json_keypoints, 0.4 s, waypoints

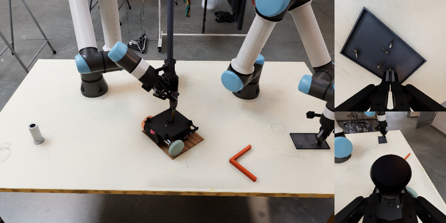R 419 16 243, 14 77 -63, 98 -17 0, 33. L 459 672 29, 3 2 -100, -63 78 0, 2. Camera 1334 13 937, -76 -2 -65, -2 100 0
{"right": {"points": [402.6, -75.8, 318.1, 393.1, 20.6, 242.5, 445.1, 11.4, 242.7]}, "left": {"points": [455.5, 669.8, 148.5, 452.4, 680.9, 28.5, 466.1, 664.0, 28.6]}}

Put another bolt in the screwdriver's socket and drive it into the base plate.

{"right": {"points": [402.9, -75.6, 314.3, 397.9, 19.8, 238.7, 440.3, 12.2, 238.6]}, "left": {"points": [455.3, 669.7, 146.5, 452.9, 680.2, 26.6, 465.5, 664.7, 26.6]}}
